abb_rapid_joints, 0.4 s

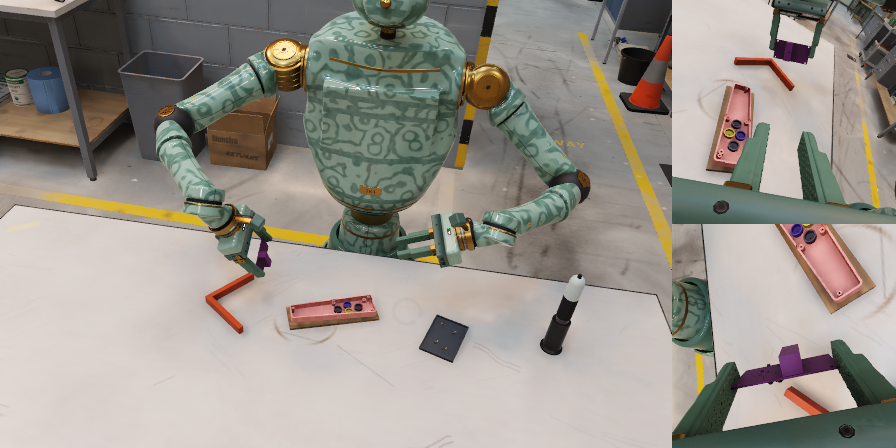R joints 72 50 -72 91 138 -102 -21, 457 -209 889, -30 46 -84, 95 6 -31, 83. L joints 31 51 -38 115 124 -58 -31, 417 98 932, 7 -93 -36, -96 -17 23, 27. Torso joints 298. Base. Camera 1409 75 1739, -79 -10 -61, -16 99 5
T_ROB_R: MoveAbsJ [71.9,49.8,-71.8,90.9,138.3,-102.5,-20.9], vmax, fine, tool0;
T_ROB_R: g_MoveTo 82.8;
T_ROB_L: MoveAbsJ [31.3,51.3,-38.5,115.4,124.3,-57.7,-31.0], vmax, fine, tool0;
T_ROB_L: g_MoveTo 27.3;
Set_torso [298.0];
Set_base [0.0,0.0,0.0];

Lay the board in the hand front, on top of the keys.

T_ROB_R: MoveAbsJ [72.2,39.9,-72.6,91.6,140.5,-99.0,-14.6], vmax, fine, tool0;
T_ROB_R: g_MoveTo 78.9;
T_ROB_L: MoveAbsJ [37.9,48.6,-44.0,114.3,121.3,-58.8,-18.4], vmax, fine, tool0;
T_ROB_L: g_MoveTo 37.3;
Set_base [0.0,0.1,0.0];
